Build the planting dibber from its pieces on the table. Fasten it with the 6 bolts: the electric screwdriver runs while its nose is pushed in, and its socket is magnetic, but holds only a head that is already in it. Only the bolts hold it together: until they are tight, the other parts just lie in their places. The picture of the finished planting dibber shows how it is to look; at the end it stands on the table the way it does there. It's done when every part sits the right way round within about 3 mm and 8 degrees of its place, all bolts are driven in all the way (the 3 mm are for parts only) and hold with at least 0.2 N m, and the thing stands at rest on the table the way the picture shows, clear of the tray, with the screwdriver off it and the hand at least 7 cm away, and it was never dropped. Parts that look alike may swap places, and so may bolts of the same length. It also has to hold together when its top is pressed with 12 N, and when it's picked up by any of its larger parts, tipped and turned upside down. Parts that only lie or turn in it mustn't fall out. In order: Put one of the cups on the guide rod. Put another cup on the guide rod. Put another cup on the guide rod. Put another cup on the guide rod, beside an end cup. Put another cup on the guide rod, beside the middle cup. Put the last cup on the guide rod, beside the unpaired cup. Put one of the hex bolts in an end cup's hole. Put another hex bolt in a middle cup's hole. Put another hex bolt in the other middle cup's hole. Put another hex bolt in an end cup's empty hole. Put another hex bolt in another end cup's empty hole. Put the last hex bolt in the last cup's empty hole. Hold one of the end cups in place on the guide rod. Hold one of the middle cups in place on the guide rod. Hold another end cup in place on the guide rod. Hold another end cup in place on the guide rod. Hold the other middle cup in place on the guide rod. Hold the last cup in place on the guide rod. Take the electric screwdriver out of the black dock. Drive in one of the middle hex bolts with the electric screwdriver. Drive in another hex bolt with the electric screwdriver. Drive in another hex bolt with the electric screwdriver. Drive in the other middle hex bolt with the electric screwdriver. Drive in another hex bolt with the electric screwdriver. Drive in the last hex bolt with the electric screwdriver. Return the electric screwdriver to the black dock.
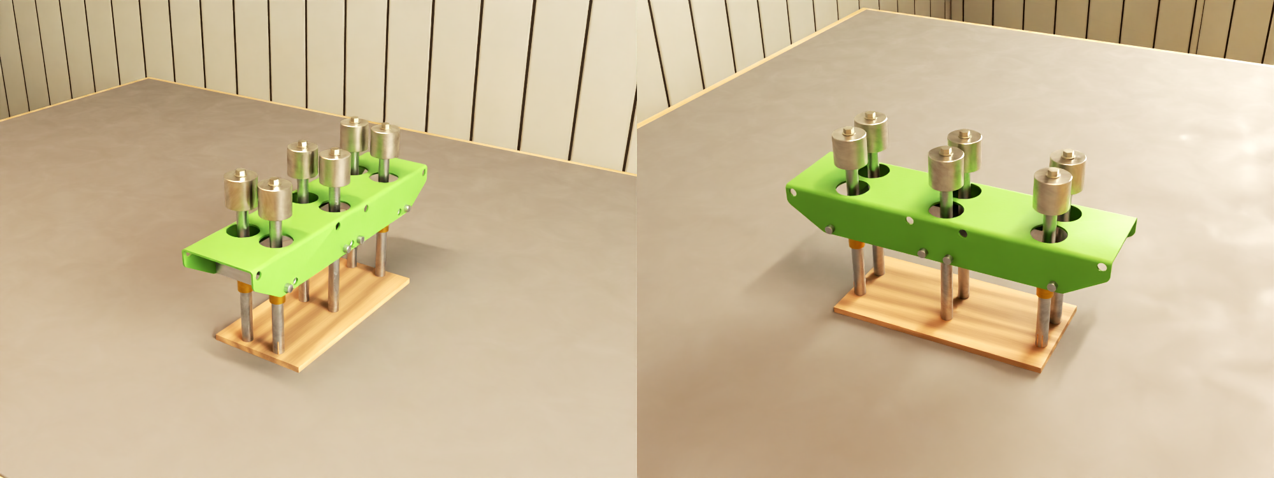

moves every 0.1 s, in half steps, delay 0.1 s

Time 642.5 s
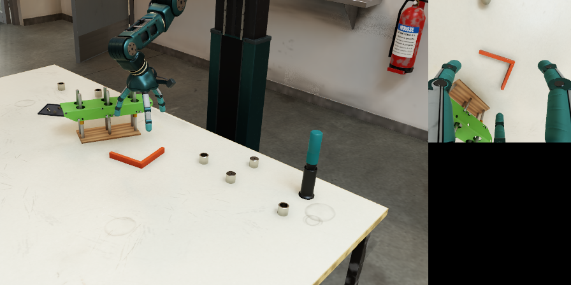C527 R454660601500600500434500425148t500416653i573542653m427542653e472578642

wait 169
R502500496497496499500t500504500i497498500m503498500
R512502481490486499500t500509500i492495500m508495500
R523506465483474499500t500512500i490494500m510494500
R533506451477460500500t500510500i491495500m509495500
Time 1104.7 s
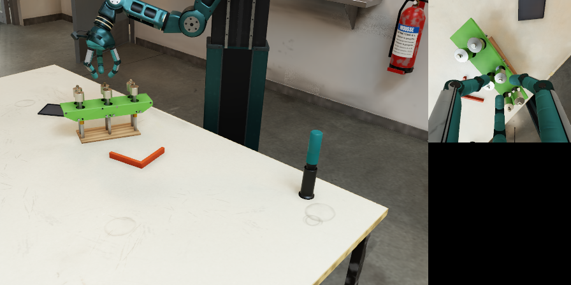C527 R415645652500600500566500575041t500471653i525515652m475514652e491598660

hold
hold
hold
hold
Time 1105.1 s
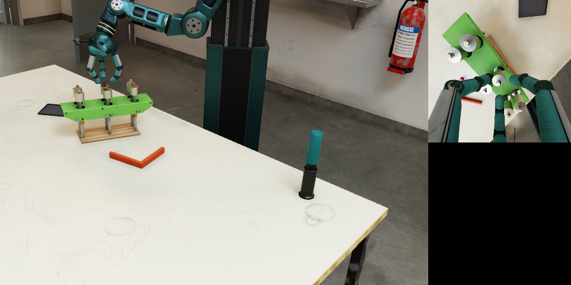C527 R415649652500600500566500575041t500471653i525515652m475514652e492599660

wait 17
R500506500
R500518500
R500528500499498499500
R500528500
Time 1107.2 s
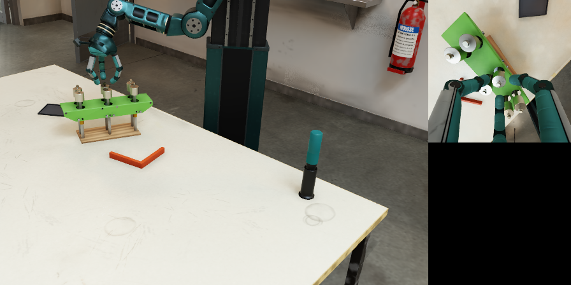C527 R415650652500600500566500575041t500471653i525515652m475514652e492599660

R500522500500500500500
R501512499
R501506499
R501504499
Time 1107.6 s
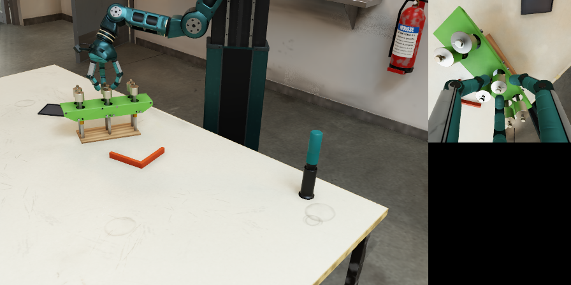C527 R415655652501600500566499575041t500471653i525515652m475514652e492599660

hold
hold
Rt500502500i499499500
Rt500505500i496498500m503498501
Rt500505500
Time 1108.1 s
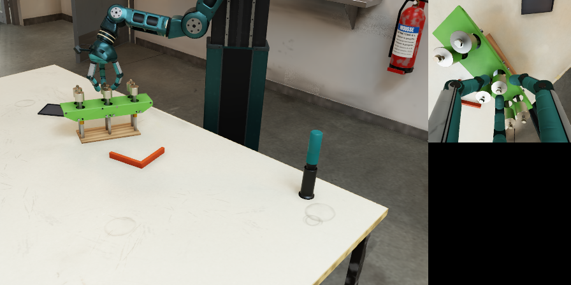C527 R416656652501600500566500575041t500471653i525515652m475514652e493599660

Rt500505500i496498500m504498500
Rt500505500i496498500m505497500
Rt500505500i496498500m505497500
Rt500501500i496498500
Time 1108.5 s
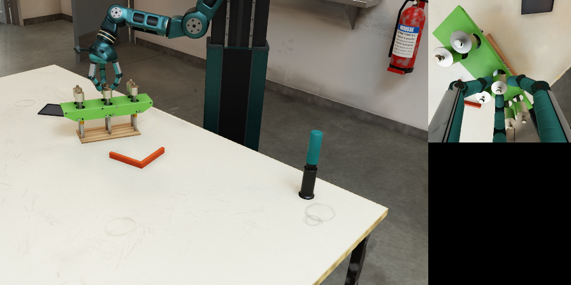C527 R416656652501600500566500575031t500477653i521512652m479512653e493599660

Rt500502499i499500499m501499499
Rt500505498i495497498m505497497
Rt500509496i491495495m509495495
Ri490494495m510494495
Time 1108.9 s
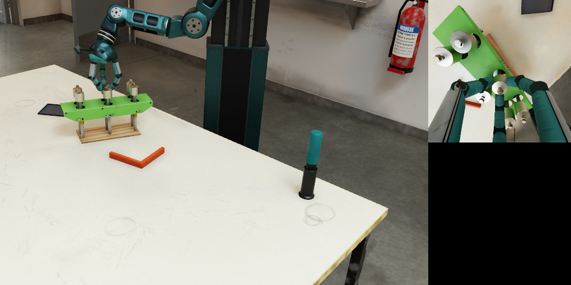C527 R416656652501600500566500575027t500479653i520511652m481511653e493599660

hold
Ri491495496
hold
hold
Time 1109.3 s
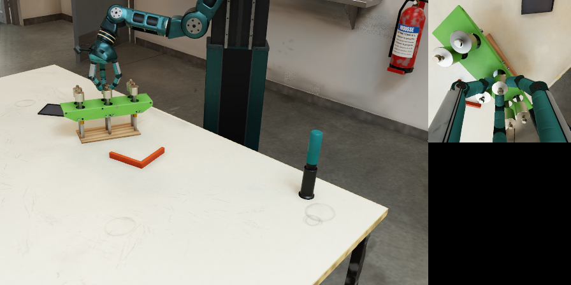C527 R416656652501600500566500575025t500480652i519511652m481511652e493599660

hold
hold
hold
hold
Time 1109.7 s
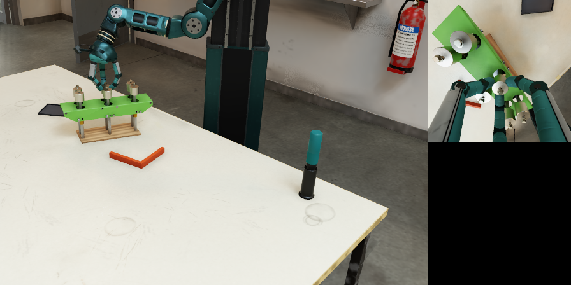C527 R416656652501600500566500575025t500480652i519511652m481511652e493599660

hold
hold
hold
hold
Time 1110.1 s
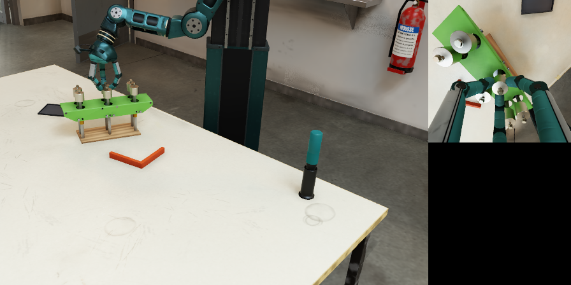C527 R416656652501600500566500575025t500480652i519511652m481511652e493599660

hold
hold
hold
hold
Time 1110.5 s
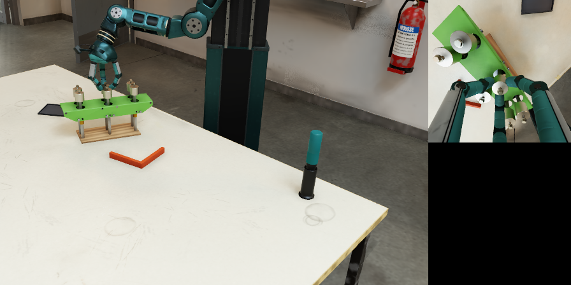C527 R416656652501600500566500575025t500480652i519511652m481511652e493599660

hold
hold
hold
hold
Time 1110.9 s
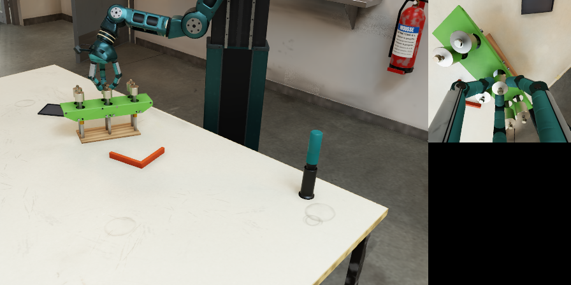C527 R416656652501600500566500575025t500480652i519511652m481511652e493599660

hold
hold
hold
hold
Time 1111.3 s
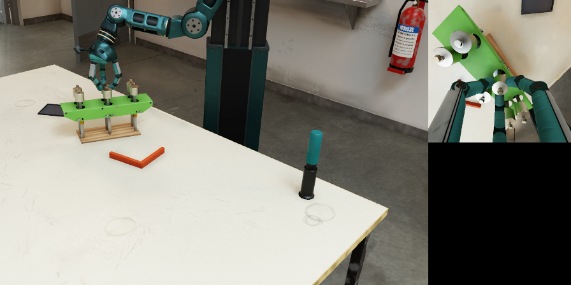C527 R416656652501600500566500575025t500480652i519511652m481511652e493599660

R501498501
R501496501
hold
R500498500
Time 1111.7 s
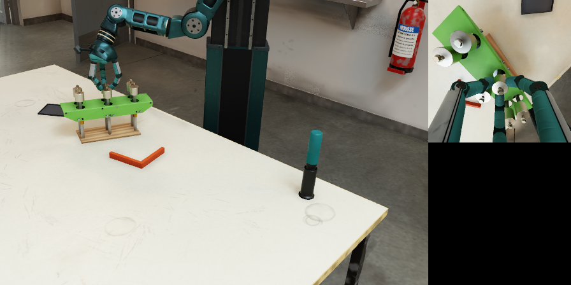C527 R416655652501600500566500575025t500480652i519511652m481511652e493599660

hold
hold
R499500501
R497500503
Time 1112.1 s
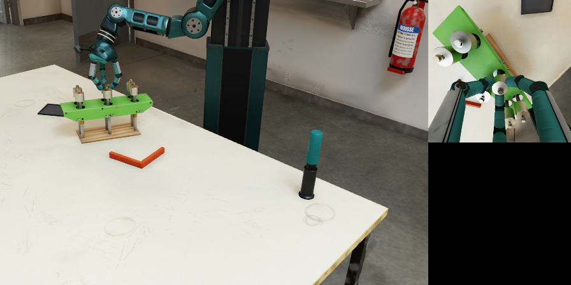C527 R416655652501600500566500575025t500480652i519511652m481511652e493599660

R496498501
R494498500
R496500498
R497500497
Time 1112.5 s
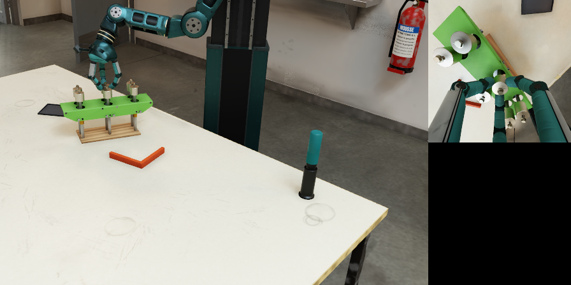C527 R415655652501600500566499575025t500480652i519511652m481511652e492599660

hold
R503500497
R506498500
R505498503
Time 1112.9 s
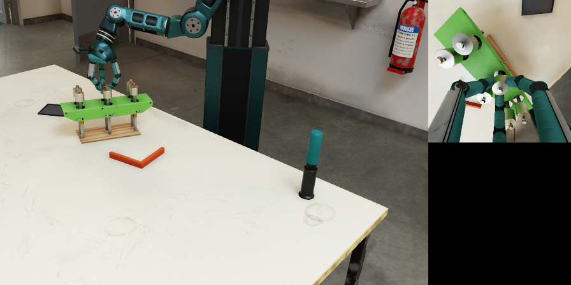C527 R415655652501600500566500575025t500480652i519511652m481511652e492599660

hold
R500500503
R497500500
R497500500
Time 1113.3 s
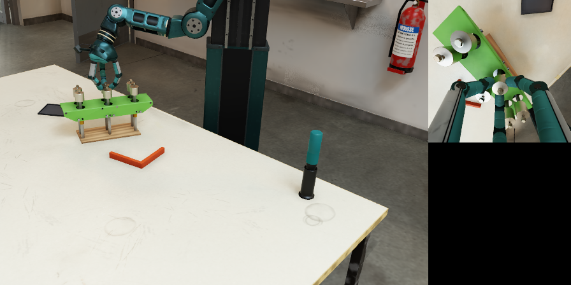C527 R416655652500600500566500575025t500480652i519511652m481511652e493599660

R499500499
hold
R500500497
hold
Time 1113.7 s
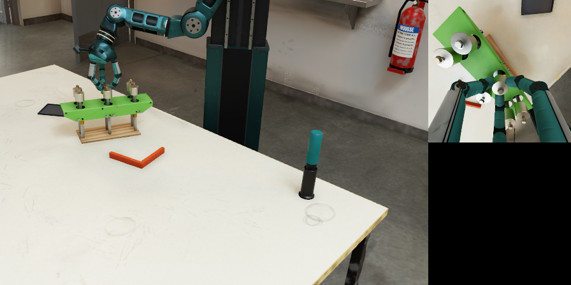C527 R415656652501600500566500575025t500480652i519511652m481511652e492599660

hold
R500500500
hold
hold
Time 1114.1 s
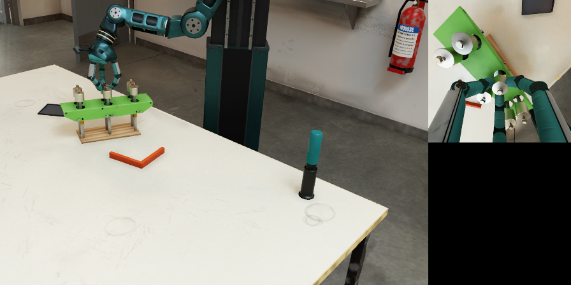C527 R415656652501600500566500575025t500480652i519511652m481511652e492599660

hold
hold
hold
Ri490495496
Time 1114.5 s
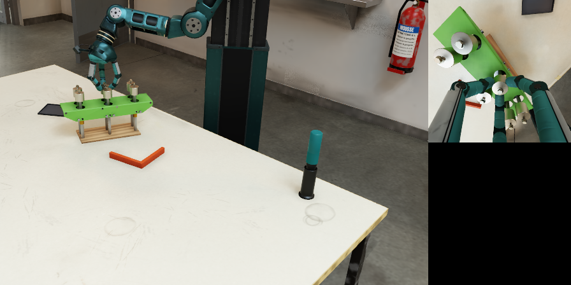C527 R415656652501600500566500575025t500480652i519511652m481511652e492599660

Ri490495496
Ri490495496
Ri490495496
Ri490495496
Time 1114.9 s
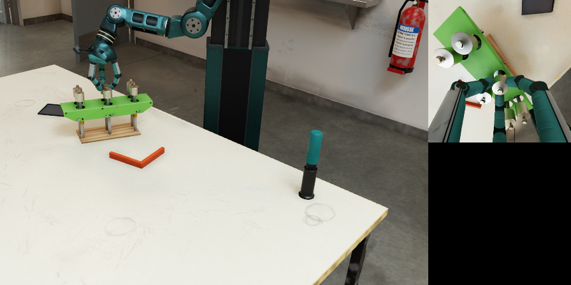C527 R415656652501600500566500575025t500480652i519511652m481511652e492599660

Ri490495496
Ri490495496
Ri490495496
Rt500507498i490495496m510495496
Rm510495496
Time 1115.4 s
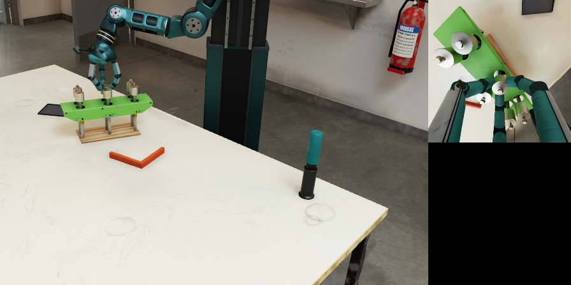C527 R415656652501600500566500575025t500480652i519511652m481511652e492599660

Ri490495495m510495496
R500500500t500507497i490495495m510495496
Ri490495496m510495496
Ri490495496m510495496
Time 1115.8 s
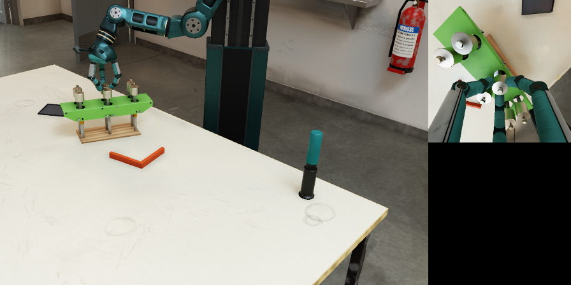C527 R415656652501600500566500575025t500480653i519511652m481511652e492599660

Ri490495496m510495496
Ri490495496m510495496
Ri491495496m509495496
Rt500503499i495498498m504498498
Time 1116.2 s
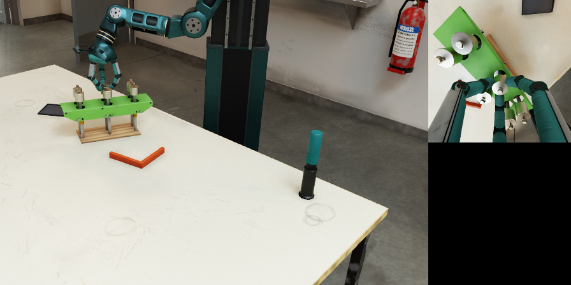C527 R415656652501600500566500575025t500480652i519511652m481511652e492599660

Rt500499500i500500501m500500501
Ri501501500m499500500
Rt500498500i501501500m499501500
Rt500498499i502501499m498501499
Rt500497500i503502500m497502500
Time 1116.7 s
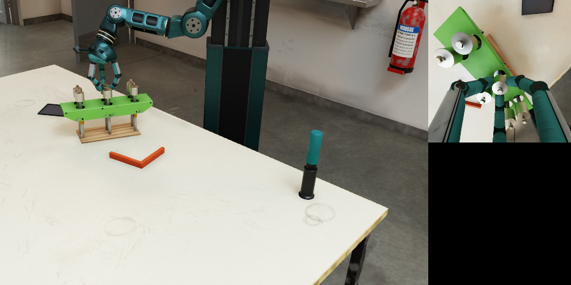C527 R415656652501600500566500575029t500478653i520512653m480512653e492599660

Rt500493500i505503500m495503500
hold
Rt500496500
hold
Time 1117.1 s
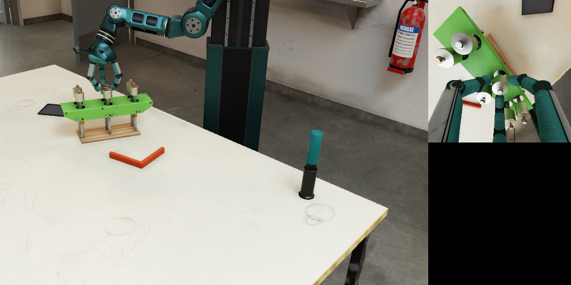C527 R415656652501600500566500575039t500472653i524514652m476514652e492599660

hold
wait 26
R500490500
R499474499
R500460500500498500500
